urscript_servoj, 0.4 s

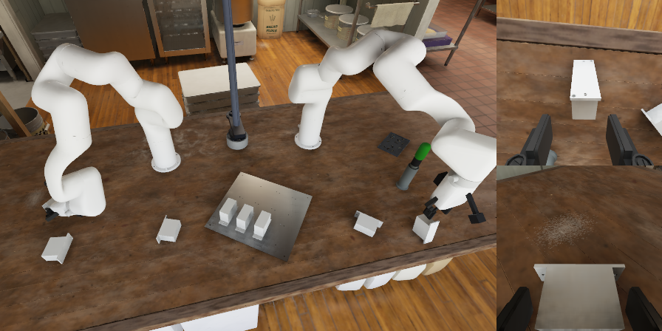R joints -32 24 -10 139 -81 59 161, 218 -712 789, -56 -68 -47, -78 63 0, 89. L joints 8 33 -34 95 21 58 -29, 610 537 890, 0 1 -100, 8 -100 -1, 55. Camera 989 -172 1624, -68 16 -71, 22 98 0
servoj([-0.5537, 0.4272, -0.1673, 2.4317, -1.4193, 1.0332, 2.8039]) # right
rq_move(1) # right
servoj([0.1323, 0.5675, -0.6015, 1.6629, 0.3588, 1.0179, -0.5025]) # left
rq_move(97) # left

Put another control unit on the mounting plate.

servoj([-0.5541, 0.4267, -0.1677, 2.4333, -1.4213, 1.0315, 2.8050]) # right
rq_move(115) # right
